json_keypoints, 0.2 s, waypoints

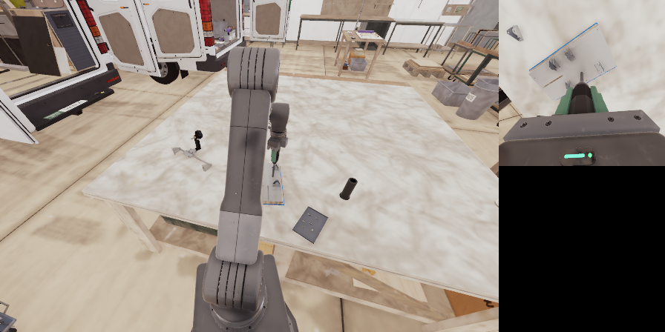R 574 -222 159, -1 -1 -100, 80 -60 0, 32. Base. Camera -86 -12 736, 73 -10 -68, -13 -99 0
{"arm": {"points": [574.6, -221.3, 279.4, 552.7, -206.7, 159.4, 594.7, -237.9, 159.4]}, "base": [0.0, 0.0, 0.000]}

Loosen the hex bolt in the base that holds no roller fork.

{"arm": {"points": [575.8, -221.8, 279.3, 568.4, -215.0, 159.3, 581.4, -230.3, 159.3]}, "base": [0.1, 0.2, 0.000]}
